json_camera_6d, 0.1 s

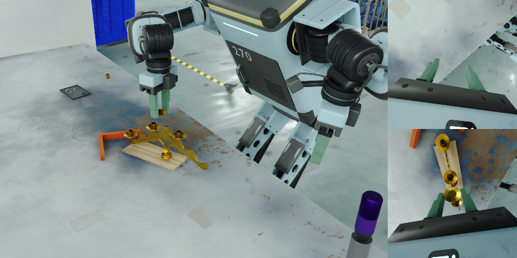R -95 -53 1183, -1 88 48, 55 -40 74, 40. L 251 37 845, -11 79 61, 37 -53 76, 62. Base. Camera 1442, 1 -88 -48
{"right": {"position": [-0.095, -0.053, 1.183], "rotation": [-0.838, -0.267, 0.475, 0.545, -0.400, 0.737], "gripper": 0.040}, "left": {"position": [0.251, 0.037, 0.845], "rotation": [-0.922, -0.307, 0.235, 0.372, -0.535, 0.759], "gripper": 0.062}, "base": [0.000, 0.000, 0.000]}

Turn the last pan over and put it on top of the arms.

{"right": {"position": [-0.095, -0.053, 1.183], "rotation": [-0.838, -0.267, 0.476, 0.545, -0.401, 0.736], "gripper": 0.034}, "left": {"position": [0.278, 0.061, 0.808], "rotation": [-0.980, -0.133, 0.147, 0.194, -0.503, 0.842], "gripper": 0.062}, "base": [0.000, 0.000, 0.000]}
